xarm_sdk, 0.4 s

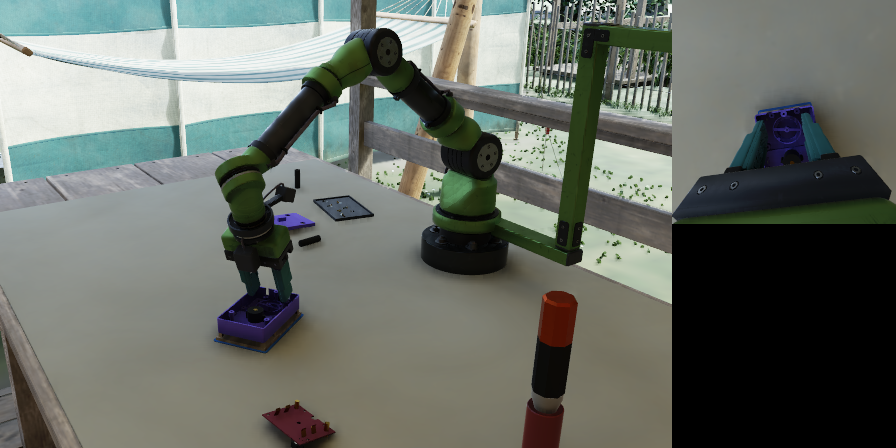R 442 6 53, -29 -19 -94, -55 83 0, 48. Camera 923 906 548, -53 -77 -35, -83 56 1
arm.set_servo_cartesian([442.4, 5.9, 53.1, 179.8, -20.1, -146.4])
arm.set_gripper_position(438)

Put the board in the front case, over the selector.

arm.set_servo_cartesian([447.7, 13.1, 59.0, 180.4, -19.2, -147.3])
arm.set_gripper_position(600)
